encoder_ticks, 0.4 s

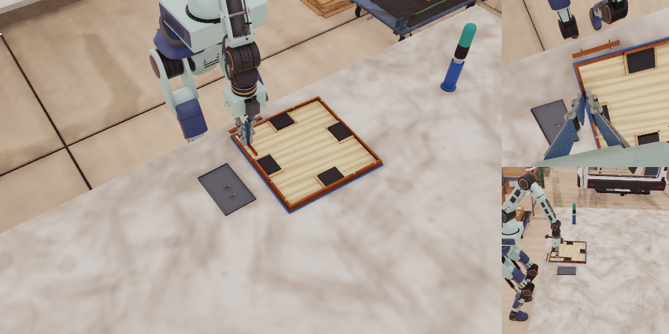R joints 26 33 8 122 -9 26 -8, 416 -130 62, 1 0 -100, 5 100 0, 5. Torso joints 343. Base. Camera 1214 -636 1099, -53 34 -78, 56 83 -1
2341,2423,2139,3432,1942,2340,1960,5,343,0,0,2048

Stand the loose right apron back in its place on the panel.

2348,2440,2128,3455,1934,2303,1953,0,343,0,0,2048
